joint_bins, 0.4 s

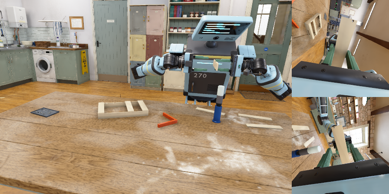R joints 97 49 -56 114 141 -37 36, 470 -44 339, -1 100 -1, 0 1 100, 56. L joints 88 34 -41 107 120 -47 49, 505 15 341, 0 -100 0, 0 0 100, 36. Torso joints 347. Base. Camera 1631 -119 491, -93 -22 -31, -23 97 2

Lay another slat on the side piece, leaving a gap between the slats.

129 126 126 128 126 130 130 130 128 128 128 128 128 128 128 61 128 128 128 128
